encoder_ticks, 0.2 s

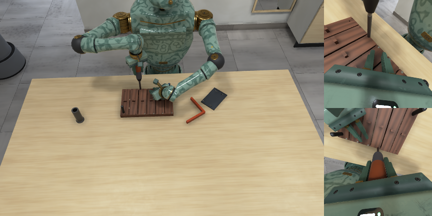R joints 115 43 -83 130 -115 118 19, 393 -147 185, 0 0 -100, 50 -87 0, 34. L joints 101 11 -109 78 -54 75 -118, 425 -70 50, -61 -52 -60, -64 76 0, 20. Torso joints 195. Base. Camera 1361 -21 1190, -58 0 -82, 2 100 -1
3361,2533,1101,3530,739,3390,2265,34,3192,2177,805,2938,1438,2904,703,20,195,0,0,2048

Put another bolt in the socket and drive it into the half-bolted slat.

3352,2536,1098,3534,732,3381,2269,0,3192,2176,805,2936,1438,2906,702,20,194,0,0,2048
